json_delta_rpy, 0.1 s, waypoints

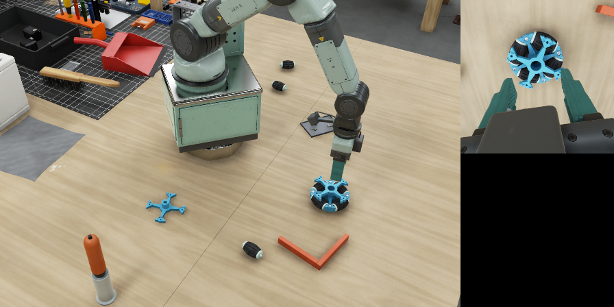R 351 261 131, 0 0 -100, 82 -57 0, 60. Camera 1254 -290 1082, -72 20 -66, 27 96 0

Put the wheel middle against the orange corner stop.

{"arm": {"position": {"x": -8.4, "y": -3.9, "z": -32.0}, "rotation": {"roll": 0.0, "pitch": 0.0, "yaw": 8.5}}}
